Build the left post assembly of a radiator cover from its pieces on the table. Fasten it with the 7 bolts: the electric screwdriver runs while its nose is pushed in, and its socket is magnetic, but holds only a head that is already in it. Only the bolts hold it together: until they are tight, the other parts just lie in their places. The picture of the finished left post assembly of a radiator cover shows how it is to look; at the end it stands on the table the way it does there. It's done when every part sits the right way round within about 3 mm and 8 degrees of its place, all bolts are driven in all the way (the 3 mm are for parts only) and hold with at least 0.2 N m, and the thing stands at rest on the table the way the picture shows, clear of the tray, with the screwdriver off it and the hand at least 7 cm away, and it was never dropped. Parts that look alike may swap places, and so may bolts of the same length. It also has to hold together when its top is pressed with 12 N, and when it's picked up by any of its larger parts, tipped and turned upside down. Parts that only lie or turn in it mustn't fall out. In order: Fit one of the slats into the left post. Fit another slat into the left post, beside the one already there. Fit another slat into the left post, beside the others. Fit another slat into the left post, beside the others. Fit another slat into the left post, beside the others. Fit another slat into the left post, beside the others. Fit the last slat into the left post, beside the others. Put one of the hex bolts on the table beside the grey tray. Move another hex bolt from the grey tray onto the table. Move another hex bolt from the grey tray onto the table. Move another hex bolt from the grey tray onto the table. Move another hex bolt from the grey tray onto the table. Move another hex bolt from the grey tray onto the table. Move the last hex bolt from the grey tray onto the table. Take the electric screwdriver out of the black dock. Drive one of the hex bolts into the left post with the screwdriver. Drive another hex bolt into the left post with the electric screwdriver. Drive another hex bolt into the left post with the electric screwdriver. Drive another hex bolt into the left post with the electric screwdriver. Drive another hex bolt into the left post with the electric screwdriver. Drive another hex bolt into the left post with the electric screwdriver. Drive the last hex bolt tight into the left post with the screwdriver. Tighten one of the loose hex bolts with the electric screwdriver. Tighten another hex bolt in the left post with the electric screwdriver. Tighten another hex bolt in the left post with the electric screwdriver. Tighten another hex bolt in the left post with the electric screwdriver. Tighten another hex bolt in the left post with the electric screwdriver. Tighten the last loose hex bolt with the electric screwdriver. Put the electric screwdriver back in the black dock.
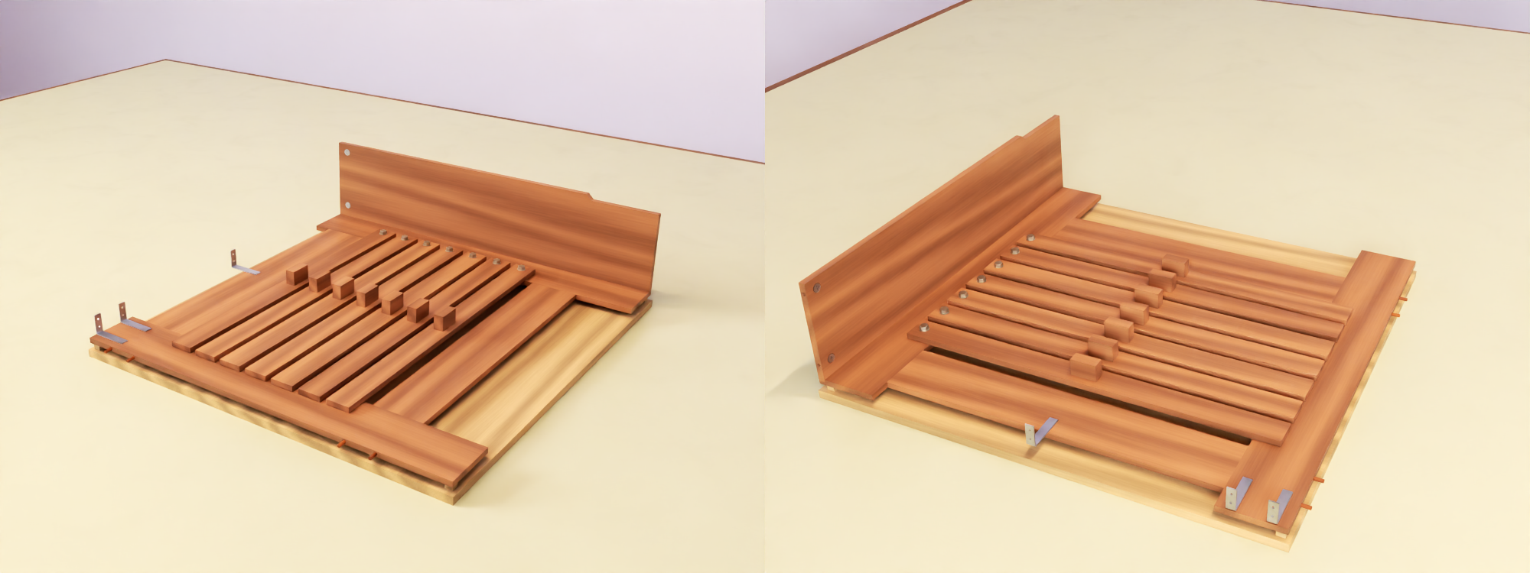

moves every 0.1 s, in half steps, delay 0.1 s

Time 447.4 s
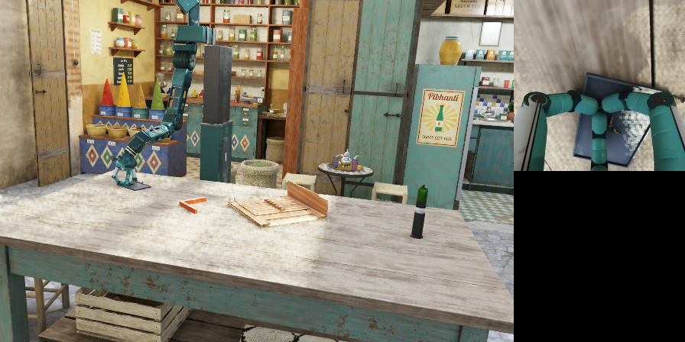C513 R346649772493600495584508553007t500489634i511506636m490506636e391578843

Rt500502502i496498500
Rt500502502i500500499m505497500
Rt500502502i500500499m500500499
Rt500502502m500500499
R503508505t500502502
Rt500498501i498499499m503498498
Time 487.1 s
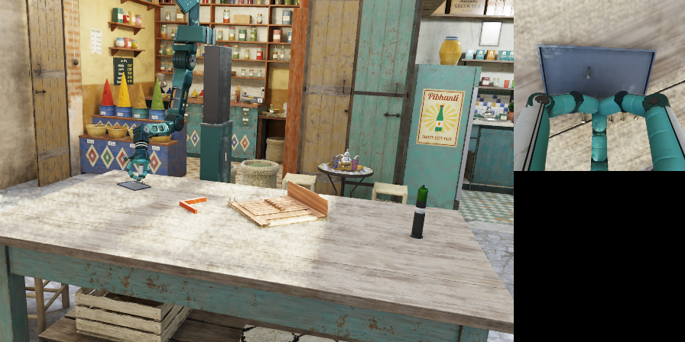C513 R361643775484599502452491587000t500491637i506504634m493504637e392579848

R520500510504446501500m514494488
R523500506504446501500m514495488
R524502505502448501500m514495488
R528502506500448500500m514495488
R531502507498448499500m514495488
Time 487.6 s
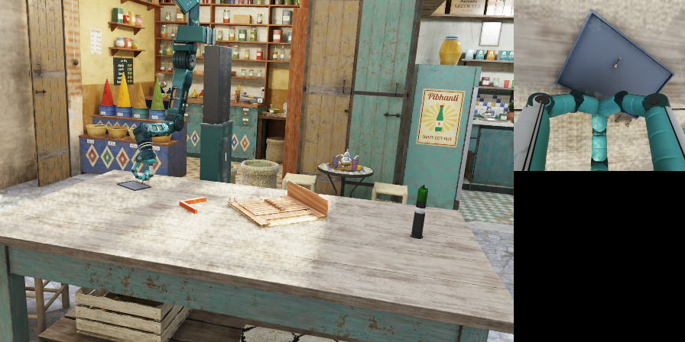C513 R368643777483598495416488554000t500491637i506504634m493504637e392579848

R532504505497452497500m514495488
R531506502497458497500m514495488
R527508501497466497500m514495488
R520512502499474498500m514495488
R513518499499484498500m514495488
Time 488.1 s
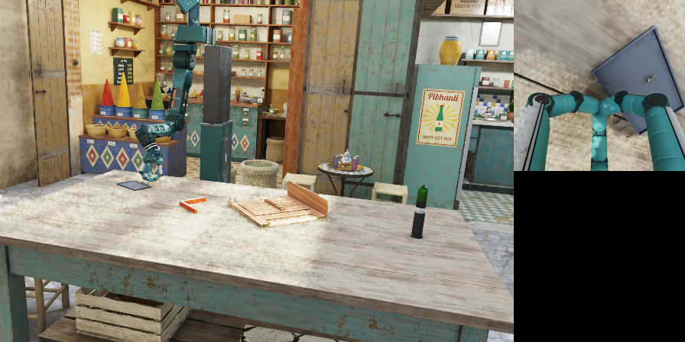C513 R375645777488598487403491523000t500491637i506504634m493504637e393579848

R509516498499490498500m514495488
R504510499m514495488
Rm514495488
Rm514495488
Rm514495488
Ri491495493m515495488
Rt500508495m515495488
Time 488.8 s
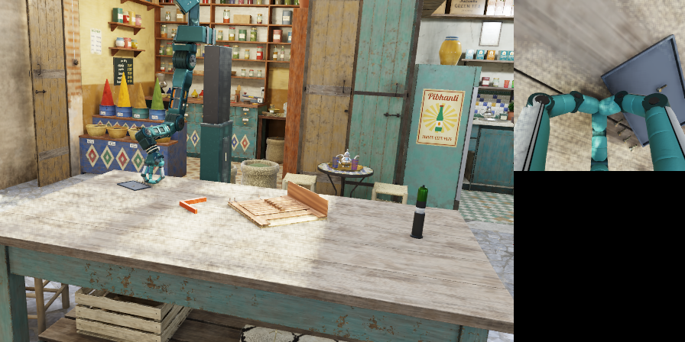C513 R376647777490598486402492516000t500491637i506504634m493504637e392579847

Ri490495493m515495488
Rm515495488
Ri490495492m515495487
Rm515495487
Rm515495487
Rm515495487
R498504499501500502500m515495487
R498508499m515495487
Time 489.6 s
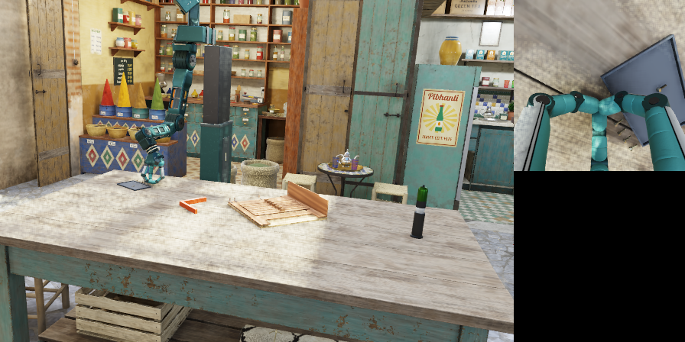C513 R376648777489598486402491516000t500491637i506504635m493504637e392579847

R498510499m515495487
R499508502m515495487
R499506502m515495487
Rt500505496i493496495m511497491
Rt500502499i498499499m503499498
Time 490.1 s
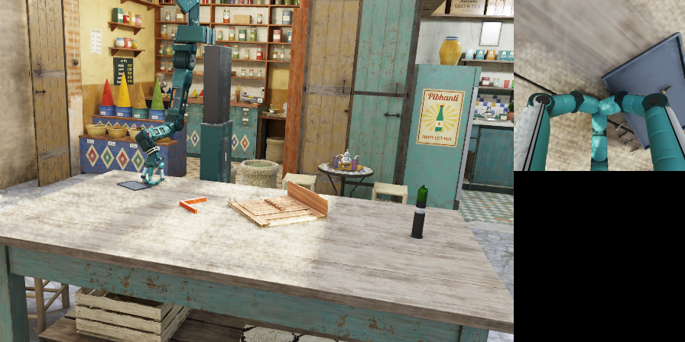C513 R376650777489598487402491516000t500491637i506504635m493504637e392579847

Rt500499500i501500500m499500500
Rt500498500i501501500m499501500
Rt500497500i502501500m498501500
Rt500496500i503502500m497502500
Ri503502501
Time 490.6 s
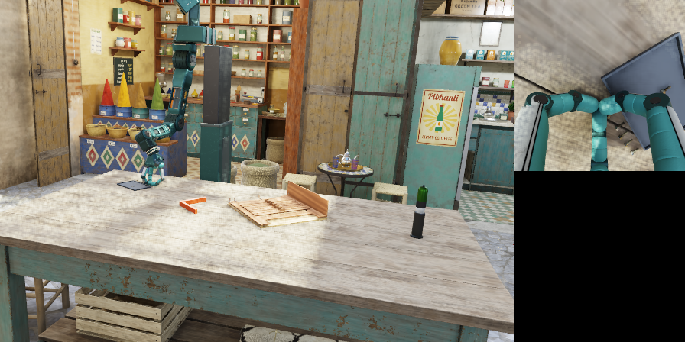C513 R376650777489598487402491516003t500489637i508504635m491505637e392579847

hold
Rt500500499
R500498500i501501501
R500494500
R500486500
R498478499
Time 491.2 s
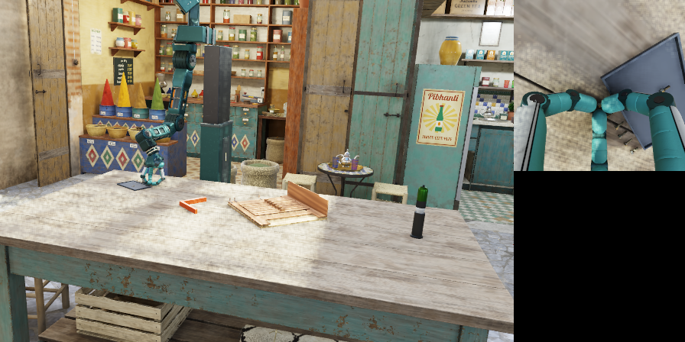C513 R376649777489598487402491516009t500487636i511506636m489506637e392579847

R500470500
R499464502
R499468502
R500480500
R500490500
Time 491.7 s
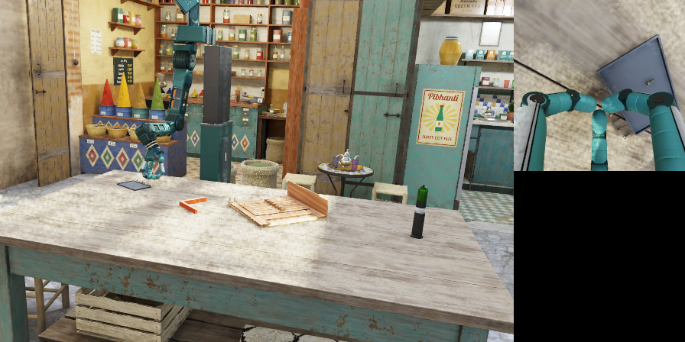C513 R376641777489598486402491516009t500487636i511506636m489506637e393579848

hold
hold
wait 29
R498500499
R488492492502502499500
R474486482504506495500
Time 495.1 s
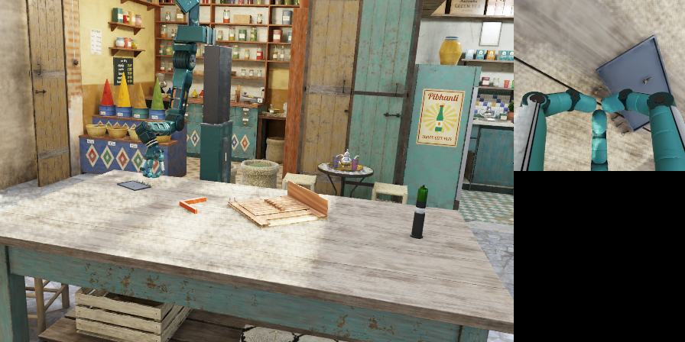C513 R376640777489598487402491516009t500487636i511506636m489506637e393579848

R452488470506508493500
R437494464508510494500
R435496463508510494500
R444500470506510493500
R464510480505508495500
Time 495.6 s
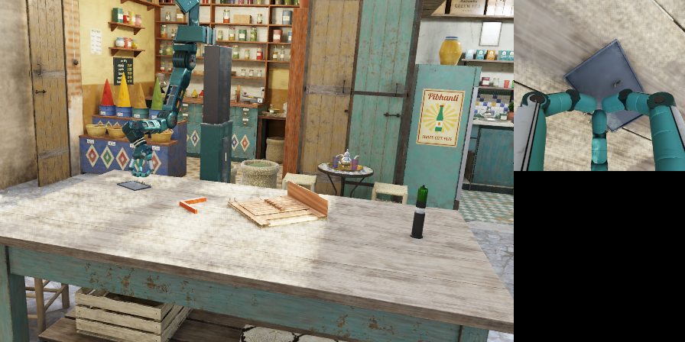C513 R362638769494600494403496524009t500487636i511506636m489506637e380572832

R484520489
R497516497
hold
hold
hold
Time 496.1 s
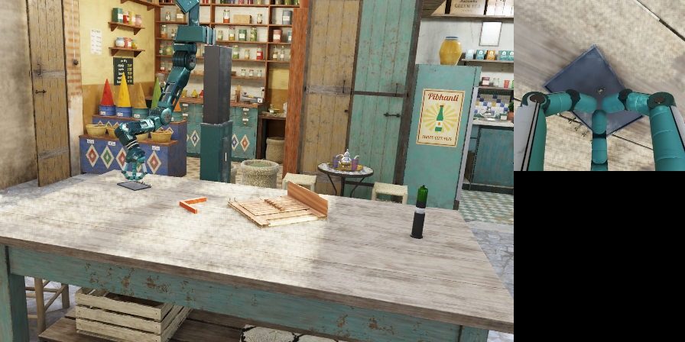C513 R358641767495600496404496526009t500487636i511506636m489506637e378569829

hold
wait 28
R500506500
R501514498
R501520498500498500500
R502522501
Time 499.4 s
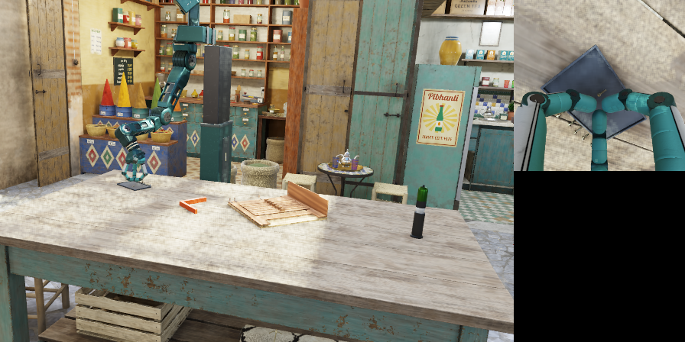C513 R358643767495600496404496526009t500487636i511506636m489506637e378569829

R502522501
R502522501500498500500
R500520500
R500516500
R500510500
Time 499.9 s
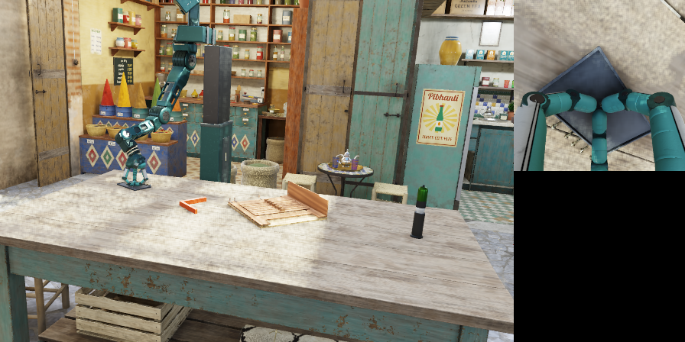C513 R359649767495600496403496525008t500487636i510506636m489506637e377567826

R500508500
R501508502i501501502
R501506502500500500500i502501503
Rt500502500i501500503m502499500
Rt500505500i498499502m504497500
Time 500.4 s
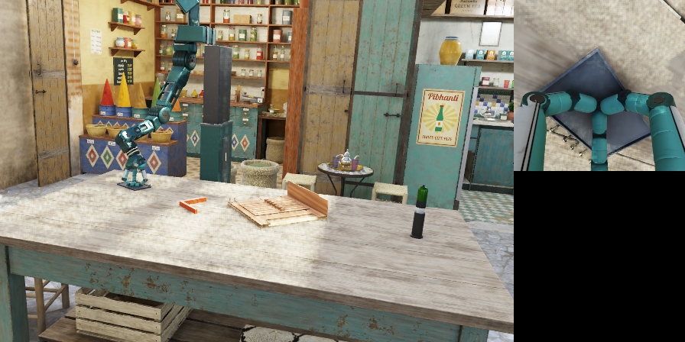C513 R359649766495600495403496525007t500487636i509505634m489506637e376567826

hold
Rt500505500i498499502m500500499
Rt500499500i498499502m499500499
Rt500499500
Ri498499502
Ri498499503
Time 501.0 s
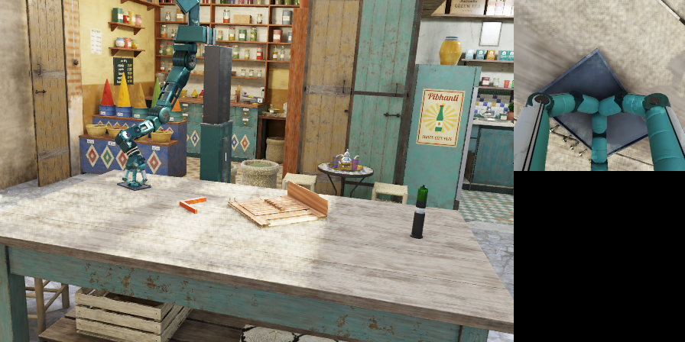C513 R359649766495600495403496525002t500490637i506503634m490506636e376567826

Rt500502499i500500501m502499499
R501504504t500504497i499499499m504497497
R501502504
R501498504
R499492504t500504498i497498499m504498497
R499484502i496498498m505497497
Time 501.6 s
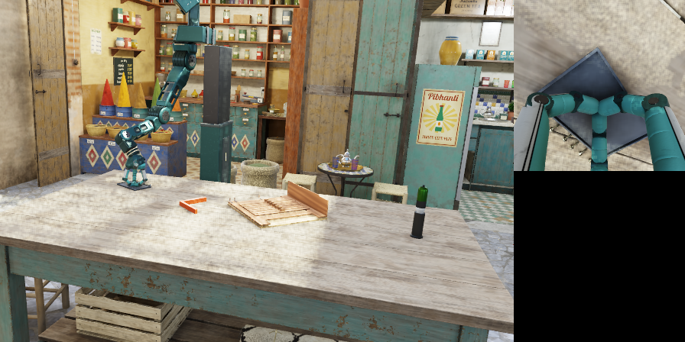C513 R359649767495600495403496525001t500491636i506503634m491505636e377568827

R500482500t500505497m506497496
R502484501i495497496
R502488501t500506496i494497496m507496495
R500492500i493496495m508496494
Rt500507495
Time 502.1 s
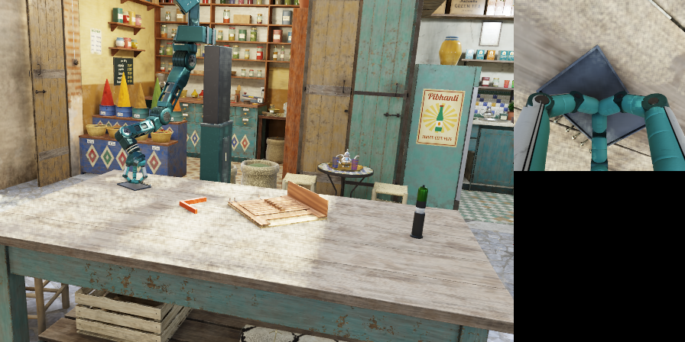C513 R359645767495600495403496525000t500491636i506503635m491505636e378569828

Ri492496494m509495493
Rt500508494i492495493m509495492
Ri491495493m510494492
Rm511494491
Rt500509493i490494492
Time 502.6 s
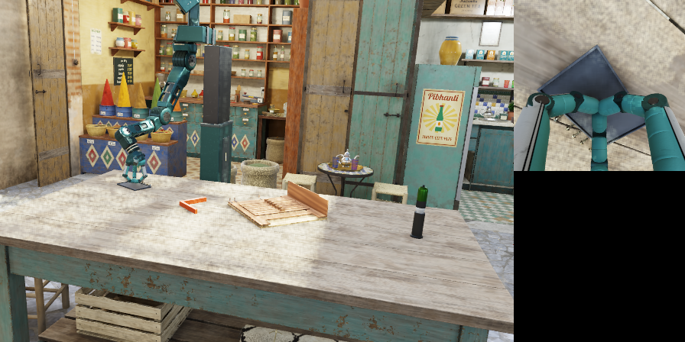C513 R359645767495600495403496525000t500491636i506503635m491505636e378569828

Ri491495493
R506498502500498500500
R517492505499496502500
R535492508497496503500
R554494515496494505500
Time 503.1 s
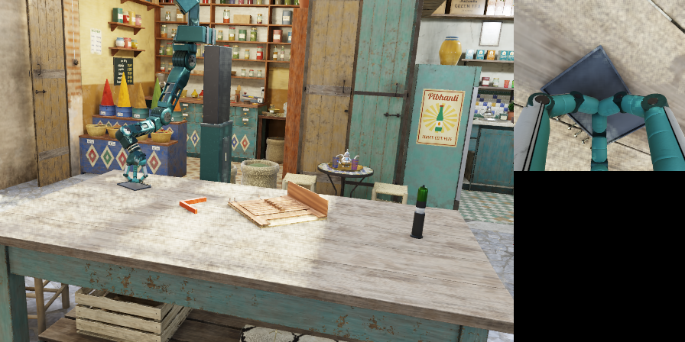C513 R361644767494600495403496523000t500491636i505503634m491505636e381571831

R565500520494494507500
R566504523492494506500i492495494
R559506520493494504500
R549506518493494502500
R534510514495496503500
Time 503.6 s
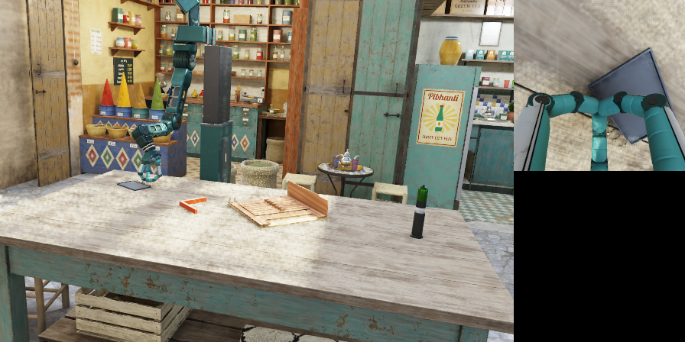C513 R376644772490599489402492519000t500491636i505503634m491505636e390577841

R516518509
R505518504
hold
hold
hold
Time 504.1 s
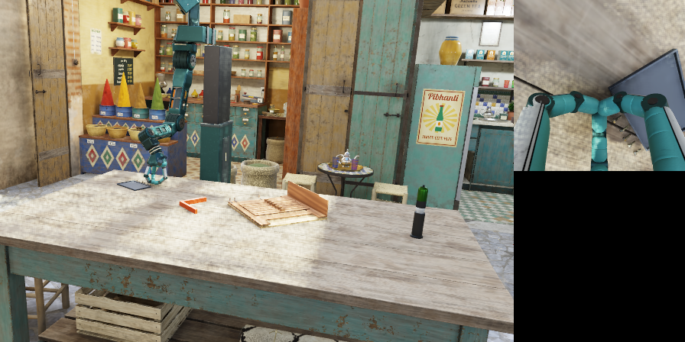C513 R380647774489598487402491517000t500491636i505503634m491505636e393579845

hold
hold
Ri492496495
Rt500509492
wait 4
R502504499
R502510499
R501512498
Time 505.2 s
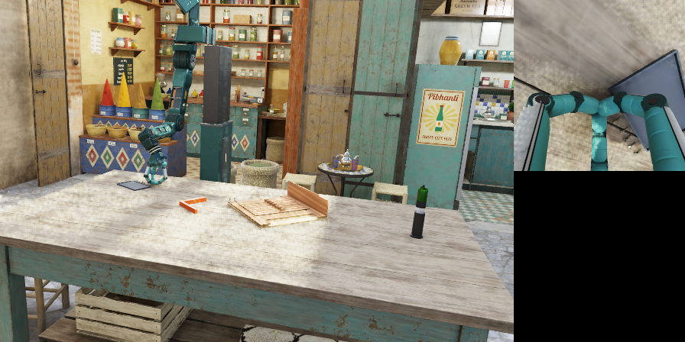C513 R380648774489599487402491517000t500491636i505503634m491505636e393579845

R501510498
R500506500
R500504500t500508494i494497497m509495493
Rt500503498i498499499m504498498
R500500500t500499500i501500500m499500500
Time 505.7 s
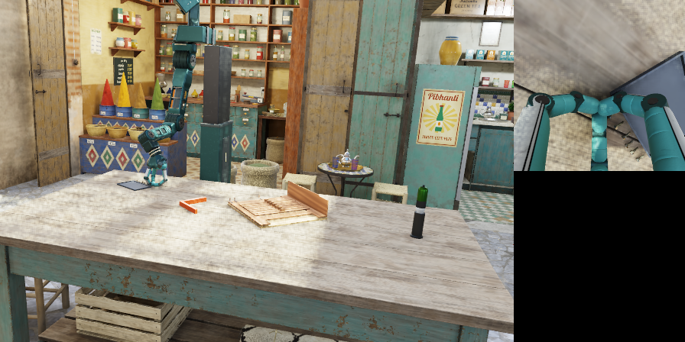C513 R380650773489599487402491517000t500491637i505503634m491505636e393579844

Rm499501500
Rt500498500i502501500m498501500
Rt500497500i503502500m497502500
Rt500497500i504502501m499501500
Ri503502502
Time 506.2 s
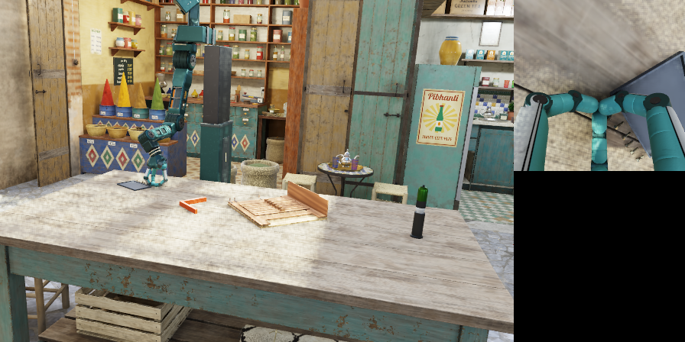C513 R380650773489598487402491517006t500488637i508505634m489506636e393579844

Ri503501502
R500496500
R500494500
R499488502
R499482502
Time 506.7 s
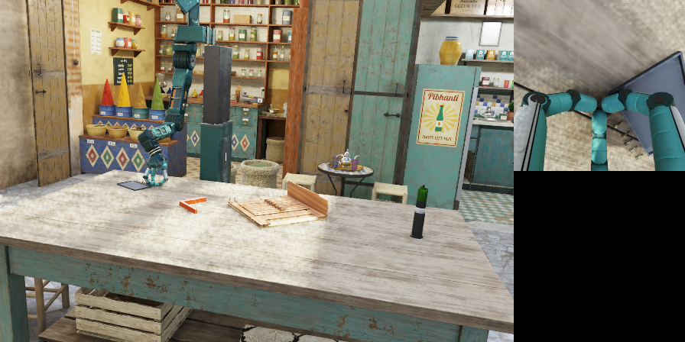C513 R380649773489598487402491517008t500487636i511506636m489506636e393579845

R499474502
R499466502
R498468499
R499478498
R499488498
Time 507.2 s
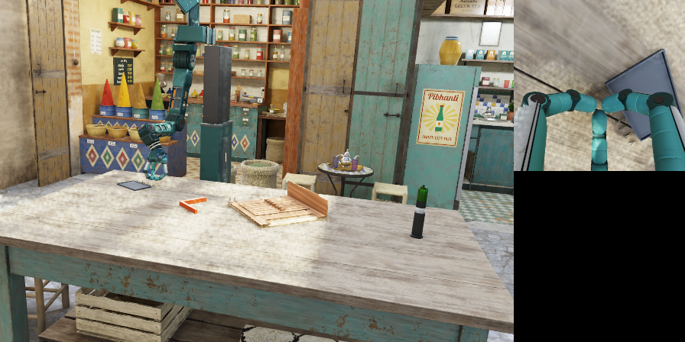C513 R380641774489598487402491517008t500487636i511506636m489506636e393579846

hold
R500500500
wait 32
Rt500499501i501501501m499501501
Rt500488509i511506509m490506509
Rt500464518i531518518m469518518
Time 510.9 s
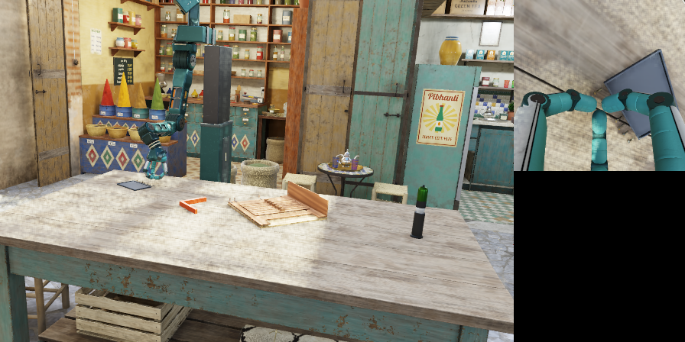C513 R380641774489599487402491517010t500487637i511507637m489507637e393579846

Rt500445516i546526516m454526516
Rt500448506i551529506m449529506
Rt500463498
hold
hold
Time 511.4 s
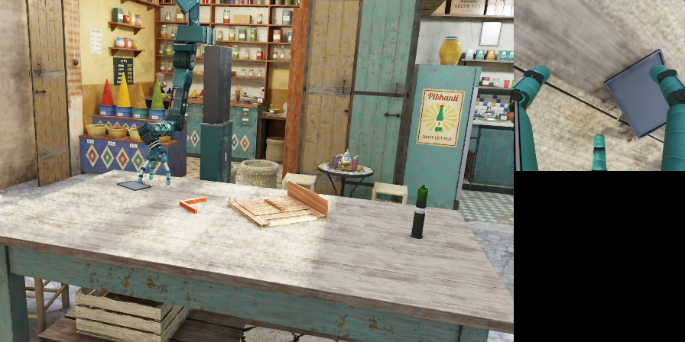C513 R380641774489599487402491517147t500418653i571541653m429541653e393579846

hold
Rt500499500
hold
hold
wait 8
R500492500t500505500i496498500m504498500
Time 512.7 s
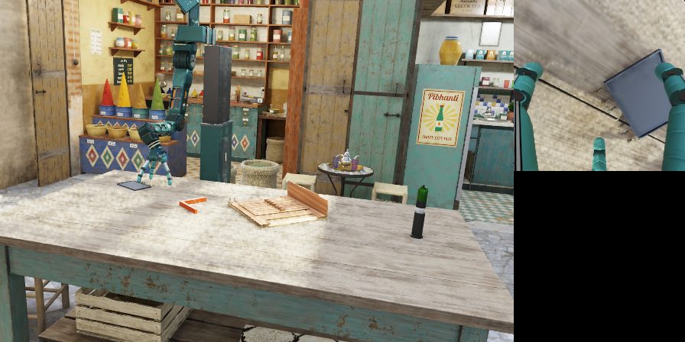C513 R380641774489599487402491517148t500415653i572542652m428542653e393579846

R499474498500502500500t500510500i491495500m509495500
R494454492501506498500t500511500i490494500m510494500
R487436480501514496500t500509500i490494500m509495500
R481424466504522495500t500507500i490494500m509495500
R472418453506528493500t500506500i490494500m510494500
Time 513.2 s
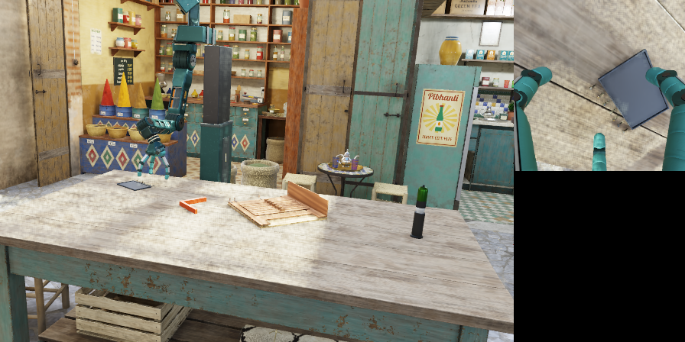C513 R378629771490599488403493524124t500429653i560535653m440535653e391577841

R465416447506532493500t500506500i490494500m510494500
R463416448504532493500t500506500i490494500m510494500
R462416450504530493500t500507500i490494500m510494500
R465414449504528493500t500508500i490494500m510494500
R467414447504528495500t500509500i491495500m509495500
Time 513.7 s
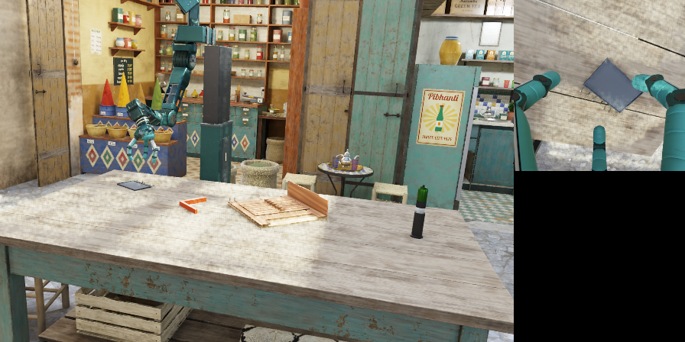C513 R369607757494600495413497550093t500439653i545526653m455526653e382568824

R471416448504528495500t500509500i496497500m504498500
R473418455504528495500t500509500i497498500m503498500
R476424466504526495500t500510500
R480434476501520496500t500505499i491495498m509495498
R484446481501516496500t500515496i479488493m522487493
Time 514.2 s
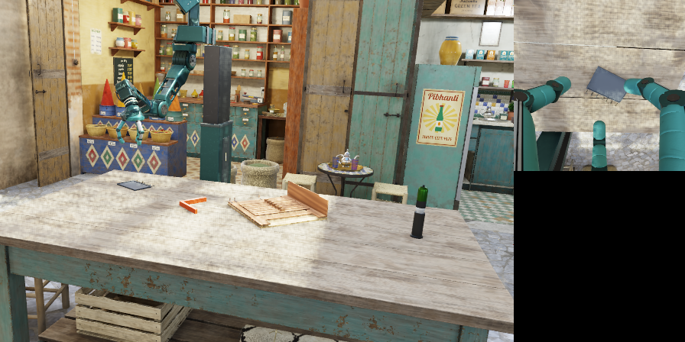C513 R362587746498600500427499569074t500452653i538522653m461522653e376557812

R489462487501512498500t500502500i501501500m499500500
R495482495
hold
R500500500
hold
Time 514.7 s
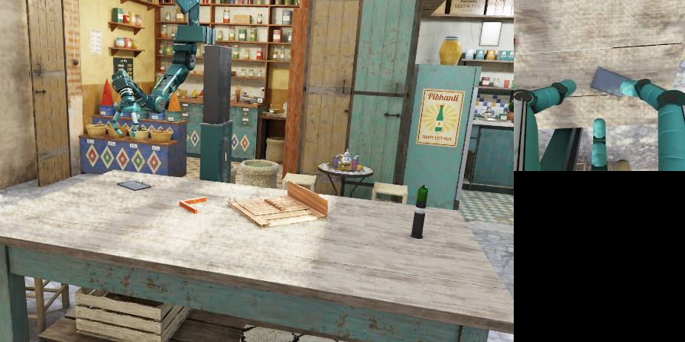C513 R360578743500600500433500575068t500457653i536521652m464521652e373552809

hold
hold
R500506500
R500520500e500520500
R502536501e500538500
R502548501e498552499
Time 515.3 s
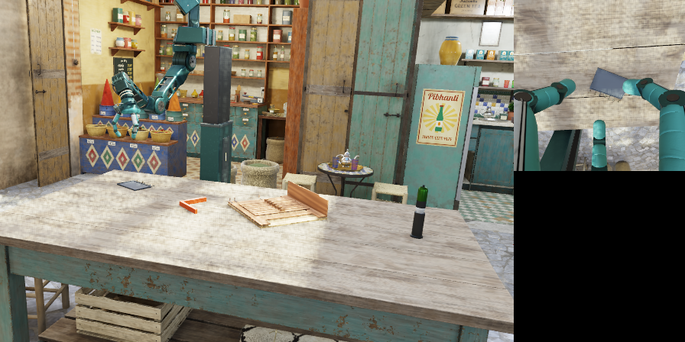C513 R360582743500600500433500575069t500457653i537521652m463522652e373554809

R500554500e498558499
R500560500e498564499
R500562500e497568497
R500556500e497566495
R500544500e496560493
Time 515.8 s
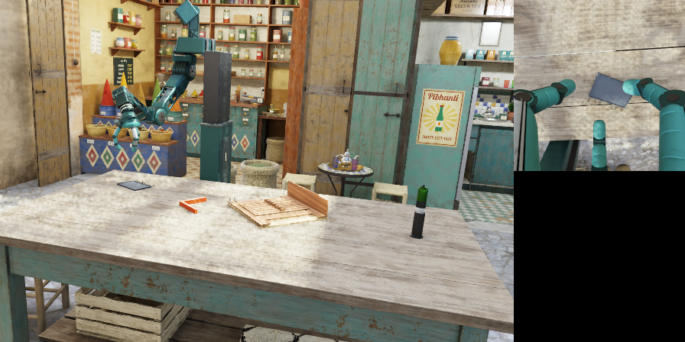C513 R360597743500600500433500575069t500457653i537521652m463522652e374567809

R498530499e494548490
R498514499e494532492
R500504500
hold
hold
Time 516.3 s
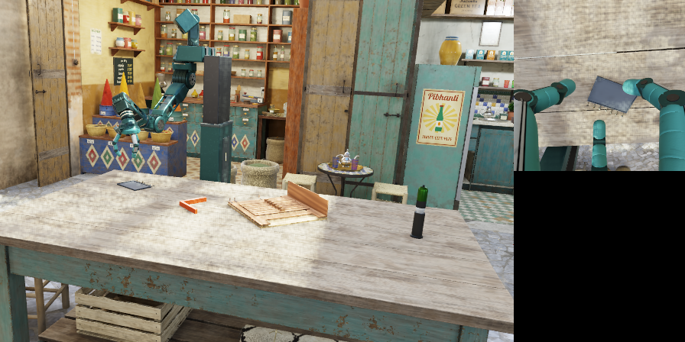C513 R360603743500600500433500575069t500457653i537521652m463522652e373576808

hold
hold
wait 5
B497500500
B492500500
B487500500
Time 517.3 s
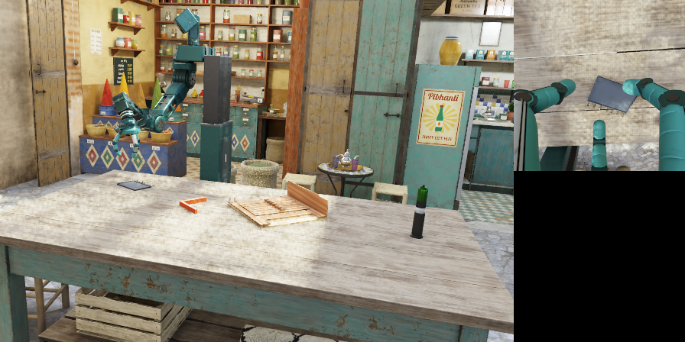C513 R361603743500600500433500574069t500457653i537521652m463522652e375576808

B481500499
R502498501 B475500498
R499500502 B470500498
B465500498
B460500498
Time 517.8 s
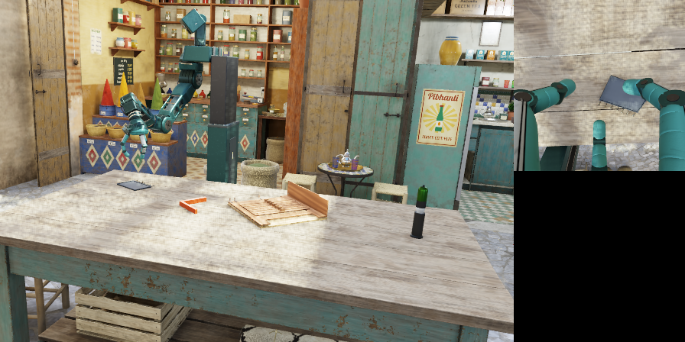C513 R373603740500600500433500574069t500457653i537521652m463522652e388577805

B455500499
R504498499 B451500500
R505498497 B446500500
B442500500
B439500500
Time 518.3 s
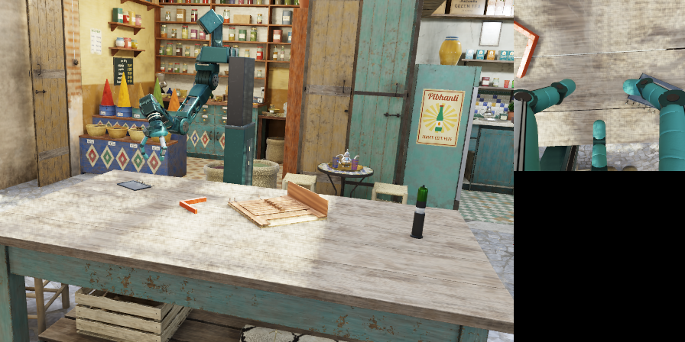C513 R399603733500600500433500574069t500457653i537521652m463522652e415576798

R502500501 B436500501
R502500499 B434500501
B431500501
B429500501
B427500501
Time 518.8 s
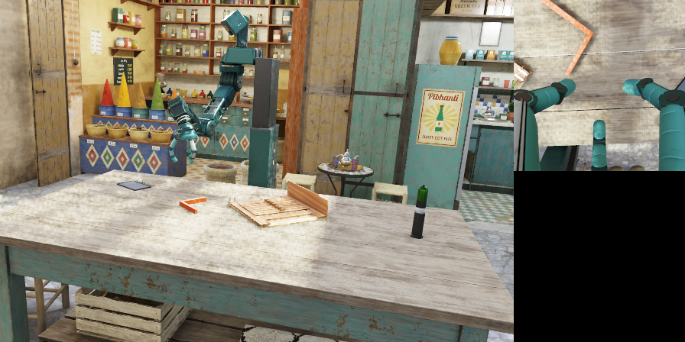C513 R430603725500600500433500574069t500457653i537521652m463522652e443576790

R502500501 B426500502
B426500502
B425500502
B425500501
B425500501
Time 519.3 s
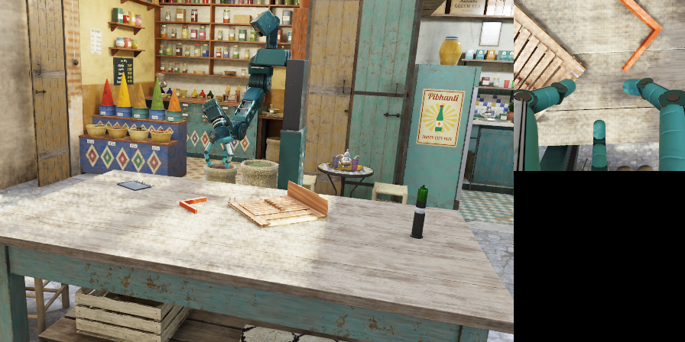C513 R474603714500600500432500574069t500457653i537521652m463522652e490576779

B427500502
B429500502
B430500502
B432500501
B435500501
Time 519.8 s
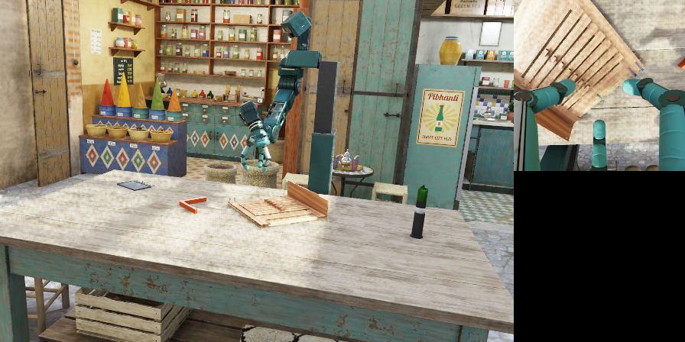C513 R512603704500600500432500573069t500457653i537521652m463522652e528576769

B438500501
B442500501
B445500501
B449500501
B454500501
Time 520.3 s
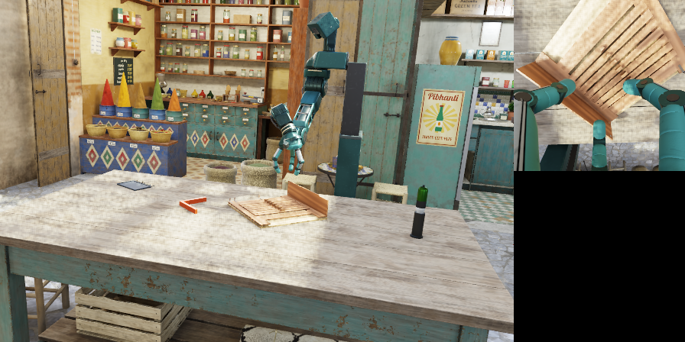C513 R544603697500600500432500573069t500457653i537521652m463522652e558576762

B459500501
B463500501
B468500501
R498500501 B474500501
R495500503 B479500500
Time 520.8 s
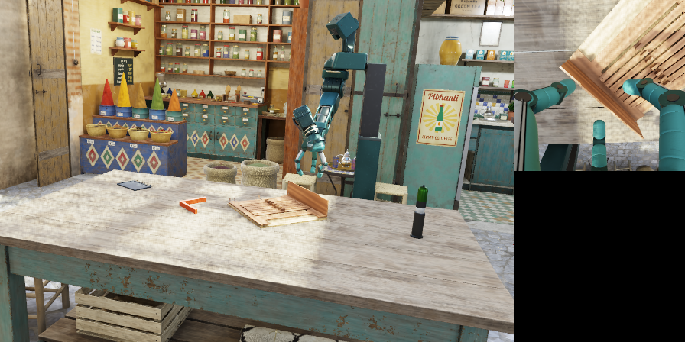C513 R564603692500600500431500573069t500457653i537521652m463522652e577576758

R495500503 B484500500
B490500500
B496500501
R502500499 B496500508
R515500492500496500500 B489500522
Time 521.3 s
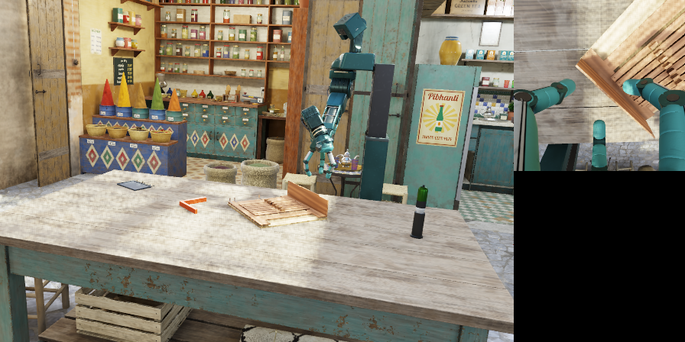C513 R570603691500600500431500573069t500457653i537521652m463522652e582576756

R539500483500490500500 B480500538
R559500475500488500500 B472499552
R564498477500488500500 B466498563
R555498484499490502500 B463498568
R535498492499492502500 B462498569
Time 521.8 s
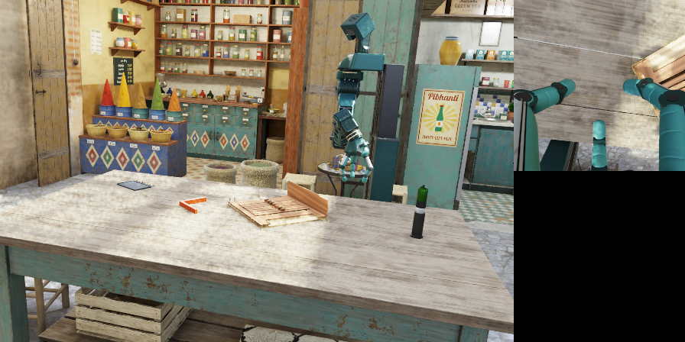C513 R610603679501600500417500555069t500457653i537521652m463522652e606575746

R516498500 B462498568
R501498503 B465498562
R488500504500502500500 B471499552
R470500503501506498500 B479499539
R450500501500510497500 B487500525
